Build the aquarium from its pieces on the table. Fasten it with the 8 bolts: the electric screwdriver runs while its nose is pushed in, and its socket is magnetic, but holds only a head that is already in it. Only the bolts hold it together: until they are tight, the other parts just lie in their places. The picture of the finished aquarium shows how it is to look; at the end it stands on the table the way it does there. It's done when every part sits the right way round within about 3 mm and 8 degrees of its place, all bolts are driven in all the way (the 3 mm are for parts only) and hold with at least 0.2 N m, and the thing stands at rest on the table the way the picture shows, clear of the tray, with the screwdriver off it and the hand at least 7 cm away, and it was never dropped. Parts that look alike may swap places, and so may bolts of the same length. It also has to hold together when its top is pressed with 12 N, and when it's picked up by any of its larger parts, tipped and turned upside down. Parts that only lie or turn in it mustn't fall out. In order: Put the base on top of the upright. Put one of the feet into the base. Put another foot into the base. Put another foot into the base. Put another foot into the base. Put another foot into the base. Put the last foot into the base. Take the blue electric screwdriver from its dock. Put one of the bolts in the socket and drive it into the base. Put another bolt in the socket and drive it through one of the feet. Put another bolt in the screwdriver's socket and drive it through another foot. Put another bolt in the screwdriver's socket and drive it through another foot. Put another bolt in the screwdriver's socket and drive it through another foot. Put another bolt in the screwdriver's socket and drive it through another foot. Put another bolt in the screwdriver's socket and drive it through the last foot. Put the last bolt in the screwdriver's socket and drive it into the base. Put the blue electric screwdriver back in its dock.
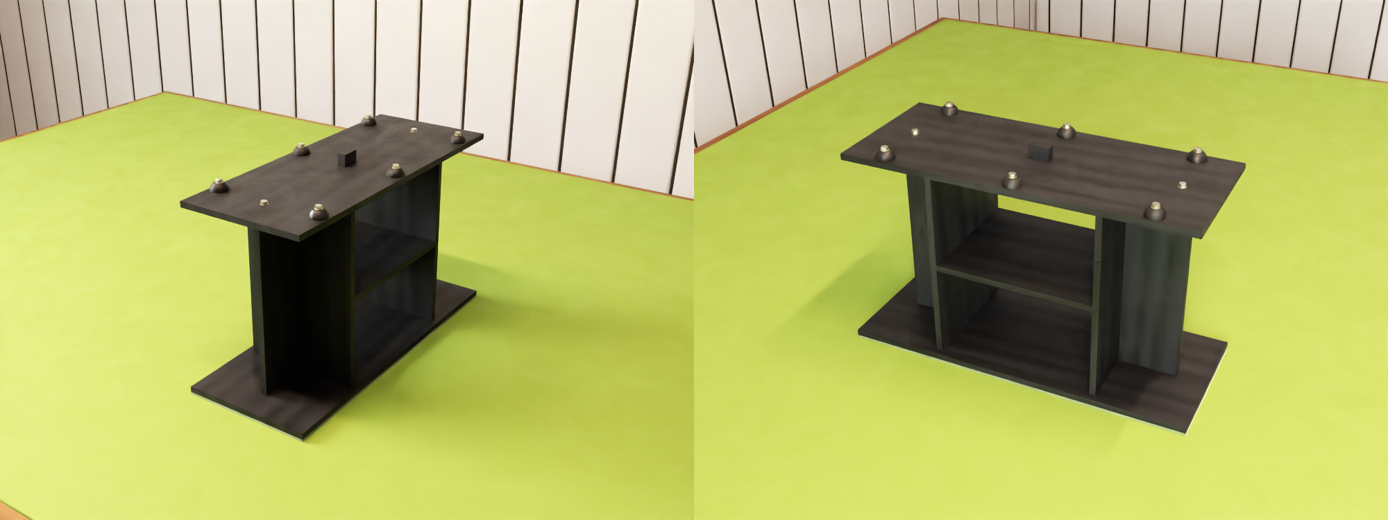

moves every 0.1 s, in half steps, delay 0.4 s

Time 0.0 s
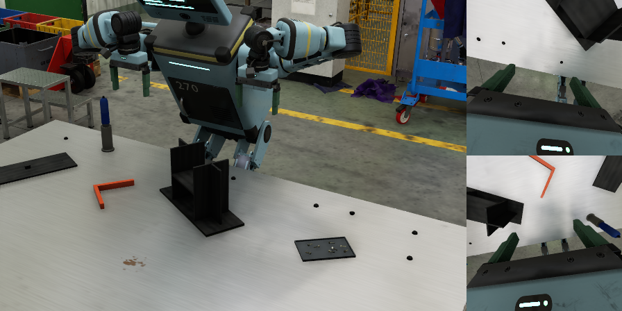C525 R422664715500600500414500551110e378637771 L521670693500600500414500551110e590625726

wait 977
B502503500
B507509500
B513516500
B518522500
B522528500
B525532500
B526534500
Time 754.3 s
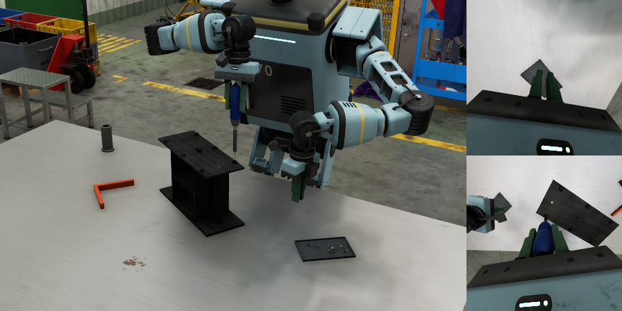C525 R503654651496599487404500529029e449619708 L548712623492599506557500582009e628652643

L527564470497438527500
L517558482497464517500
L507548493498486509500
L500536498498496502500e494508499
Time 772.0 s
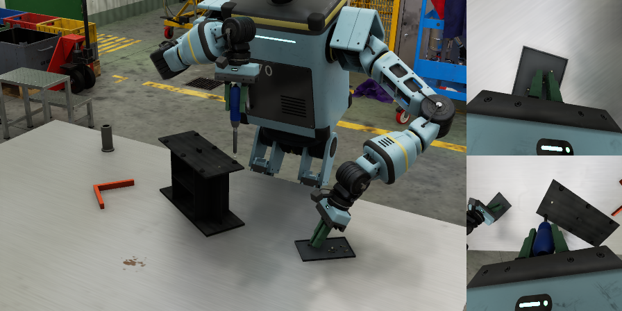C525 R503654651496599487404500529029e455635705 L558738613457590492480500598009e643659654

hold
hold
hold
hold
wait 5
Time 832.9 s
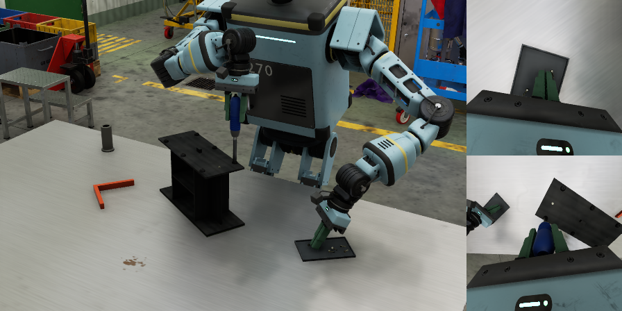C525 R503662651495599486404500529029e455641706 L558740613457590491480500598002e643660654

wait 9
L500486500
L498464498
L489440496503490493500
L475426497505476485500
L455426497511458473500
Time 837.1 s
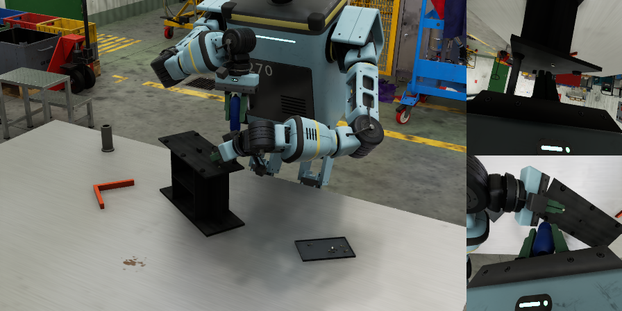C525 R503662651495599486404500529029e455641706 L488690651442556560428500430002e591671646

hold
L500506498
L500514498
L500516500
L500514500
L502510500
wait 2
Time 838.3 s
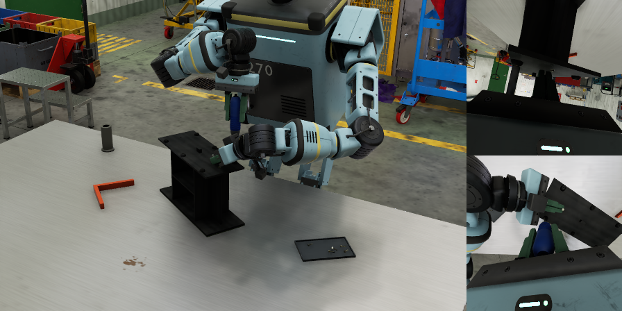C525 R503662651495599486404500529029e455641706 L488692651442555560428500430002e591672647

R498510498
L500510500
hold
R500510500
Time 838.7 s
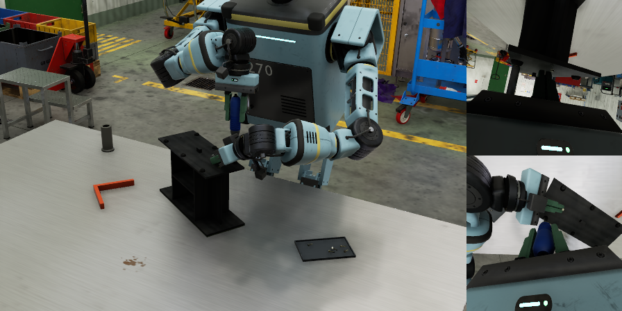C525 R503662651495599486404500529029e455641706 L488692651442555560428500430002e591674648

hold
hold
hold
hold
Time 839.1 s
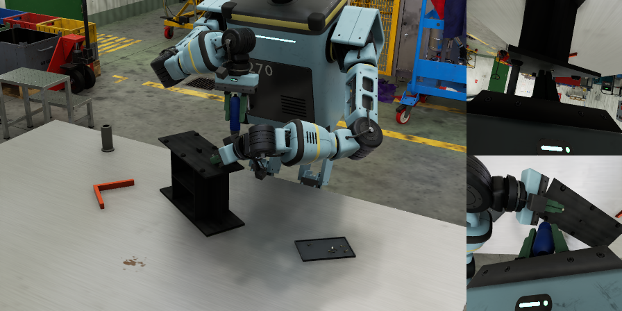C525 R503662651496599486404500529029e455641706 L488692651442555560428500430002e591674648

hold
hold
hold
hold
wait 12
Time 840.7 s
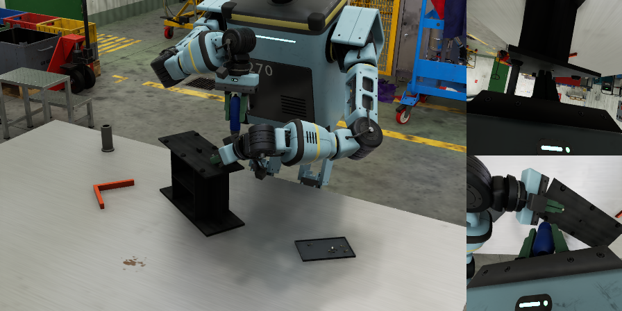C525 R503662651495599486404500529029e455641706 L488692651442555560428500430002e591674648

hold
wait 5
R500500498e496490501
R498484498e492468500
R491466498502502500500e484448501
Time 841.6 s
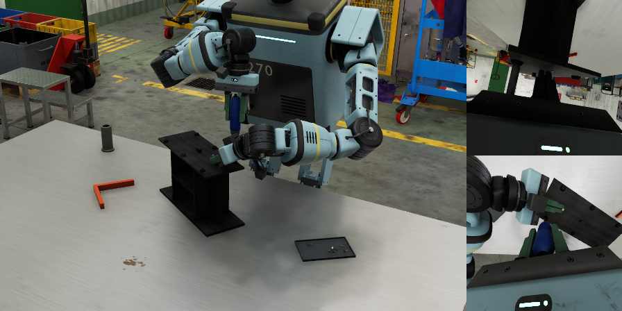C525 R503662651495599486404500529029e455641706 L488692651442555560428500430002e591674648

R479450498e478430504
R463454497500506500500e468430513
R445472493502510500500e460442522
R440488494502510498500e460456524
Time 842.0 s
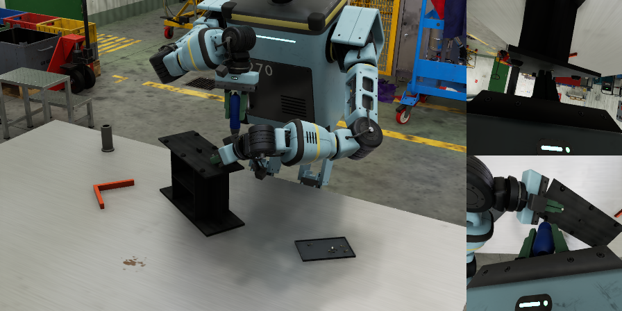C525 R503658651495599487404499530029e453635706 L488692651442555560428500430002e591673648

R446492496500510498500e466464523 L502512500
R463500497500508500500e477476517
R481510498e487486509
R493512497
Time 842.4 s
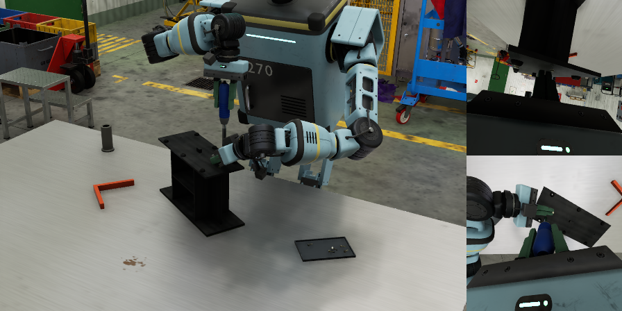C525 R493651650495599488406500535029e445622710 L488692651442555560428500430002e591674648

R498508498e497490505
R500506500 L500510500
R500504500
hold
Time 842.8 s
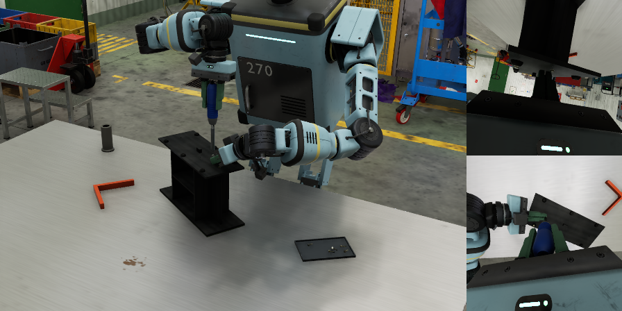C525 R487653650495599488408500538029e442619713 L488692651442555560428500430002e591674648

L502512500
L502510498
hold
hold
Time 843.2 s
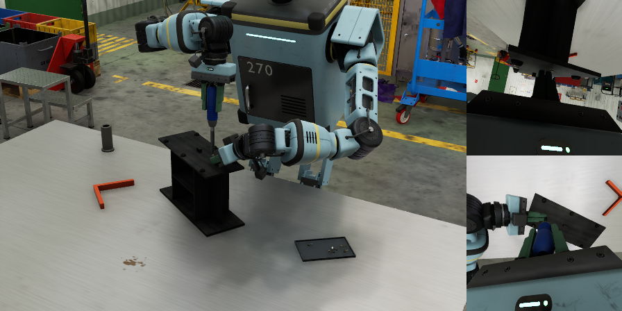C525 R487654650495599488408500538029e441618713 L488692651442555560428500430002e591673648

L500512500
Re501512496
Re507532493
Re512548489
Re516550489 L502510498
Re518554486
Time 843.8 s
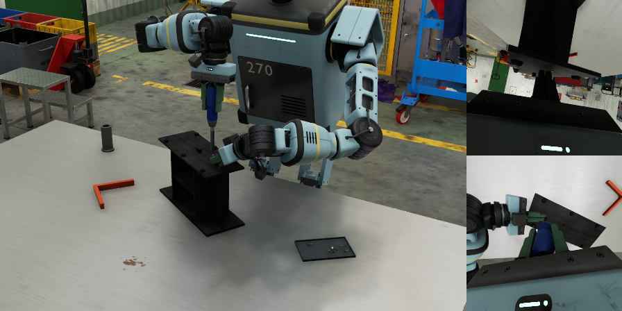C525 R487654650495599488408500538029e441618713 L488692651442555560428500430002e591673648

Re520548488
Re517534493
hold
hold
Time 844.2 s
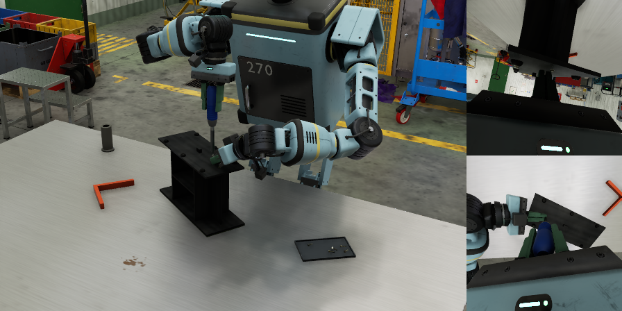C525 R487654650495599488408500538029e444630711 L488692651442555560428500430002e591674648

hold
hold
hold
hold
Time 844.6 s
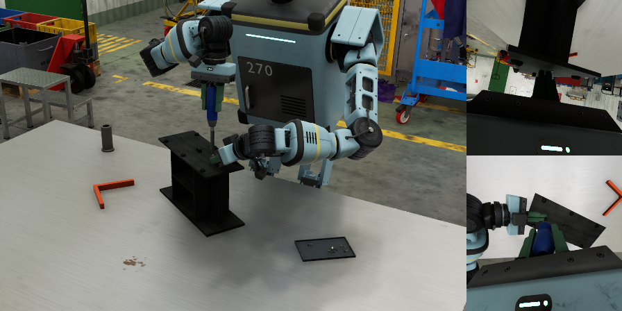C525 R487654650495599488408500538029e447634710 L488692651442555560428500431002e591674648

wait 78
L500512500
hold
L502510500
hold
hold
hold
hold
hold
hold
R500500500500496500500
R500504500500482500500
R500506500500470500500
R502504502500468500500
R502502502500468500500
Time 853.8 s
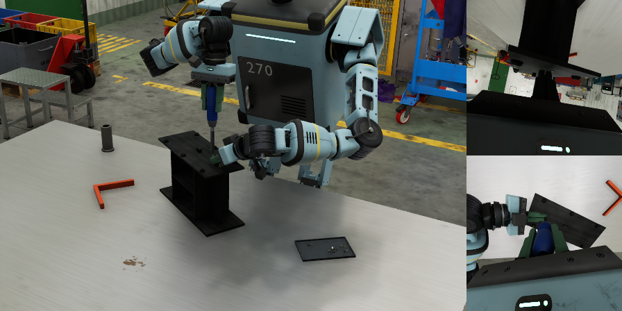C525 R487654650495599488407500537029e447634710 L488692651442555560428500430002e591674648

R502504500502466500500
R500504500502472500500
R500502500500486500500
hold
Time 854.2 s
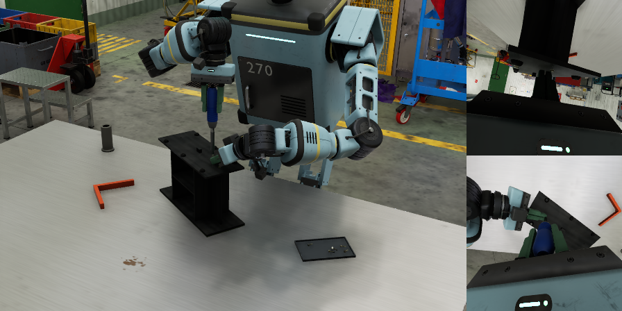C525 R488655650498599487401500515029e445635711 L488692651442555560428500430002e591674648

R500500500
hold
R500502500
hold
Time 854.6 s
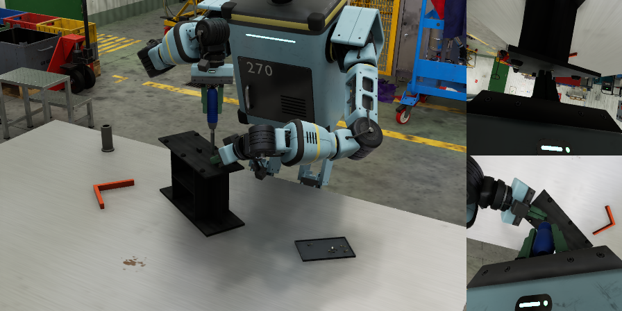C525 R488655650499599487400500502029e445635711 L488692651442555560428500430002e591674648

hold
R500500498
R500502498
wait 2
R500500500
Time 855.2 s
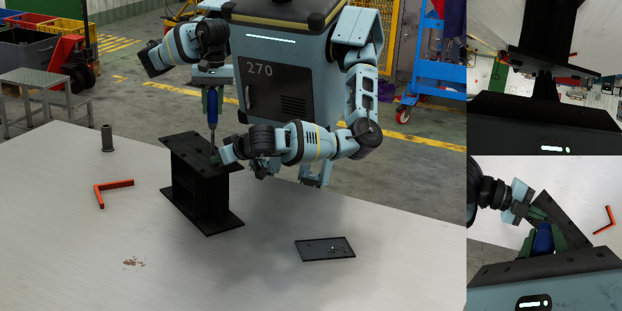C525 R488656651499599487400500502029e444635711 L488692651442555560428500430002e591674648

hold
R500502498
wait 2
R500500500
hold
